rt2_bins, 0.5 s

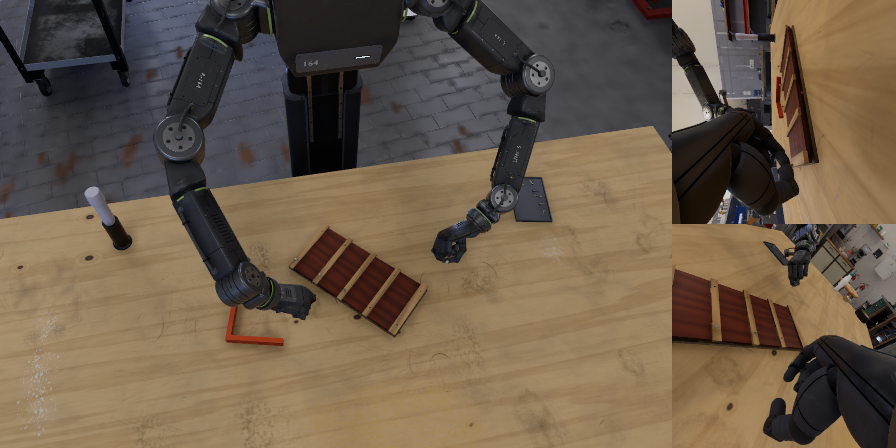R 575 -182 108, -1 0 -100, 0 100 0, 12, tips 14 22 90, 14 56 92, 5 36 62, -8 34 55, -18 33 50. L 504 191 57, 68 -31 -67, 24 95 -19, 0, tips 15 -33 90, 16 -43 92, 5 -37 59, -8 -34 52, -18 -33 47. Base. Camera 1078 -196 1200, -54 11 -84, 19 98 1

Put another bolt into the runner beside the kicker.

0 128 128 128 128 128 128 218 128 128 128 128 128 128 128 128 128 128 128 128 128 128 128 155 87 130 140 89 92 255 128 128 128 128 128 128 128 128 128 128 128 128 128 128 128 128 128 128
